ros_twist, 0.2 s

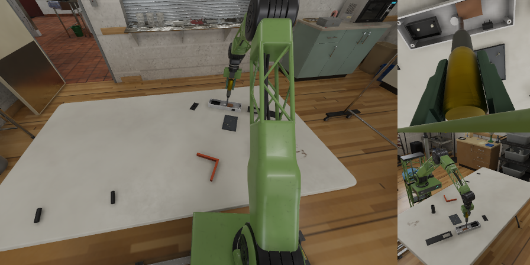R 964 11 166, -13 4 -99, -23 -97 -1, 35. Base. Head 2 48. Camera 19 197 747, 67 2 -74, 3 -100 0

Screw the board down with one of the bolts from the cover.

twist: {linear: {x: 0.001, y: 0.000, z: -0.007}, angular: {x: 0.00, y: 0.00, z: 0.00}}
gripper: {position: 0.000}
cmd_vel: {linear: {x: 0.000, y: 0.000}, angular: {z: 0.00}}
head: {pan: 0.00, tilt: 0.00}
